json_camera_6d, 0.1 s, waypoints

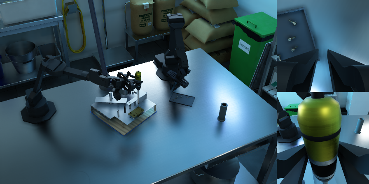R 5 -62 1733, 82 -5 57, 50 53 -68, 34. L 221 -18 2027, -26 69 68, -75 -59 31, 13. Camera 1308, -1 -78 -63
{"right": {"position": [0.005, -0.062, 1.733], "rotation": [0.269, -0.847, -0.458, 0.504, 0.529, -0.682], "gripper": 0.034}, "left": {"position": [0.221, -0.018, 2.027], "rotation": [-0.611, 0.429, -0.666, -0.749, -0.586, 0.310], "gripper": 0.013}}

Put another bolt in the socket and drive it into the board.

{"right": {"position": [0.004, -0.054, 1.740], "rotation": [0.268, -0.845, -0.463, 0.502, 0.533, -0.682], "gripper": 0.029}, "left": {"position": [0.254, -0.005, 2.024], "rotation": [-0.520, 0.524, -0.674, -0.847, -0.413, 0.333], "gripper": 0.013}}
